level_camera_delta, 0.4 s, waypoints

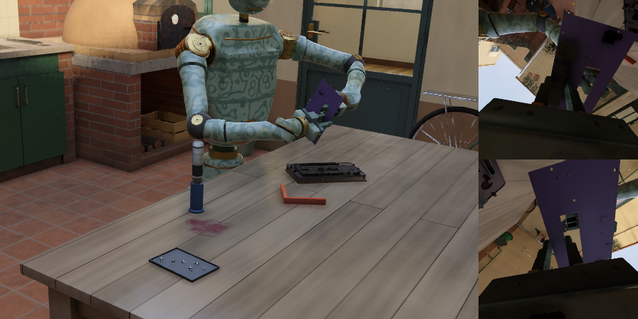R 325 495 2042, 73 -1 68, -59 -50 63, 28. L 292 457 2112, -73 0 -68, 59 50 -63, 27. Base. Camera 692, 1 30 95, 100 -5 0

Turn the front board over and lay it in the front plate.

R500500500500500500492 L500500500500499500516 B500500499
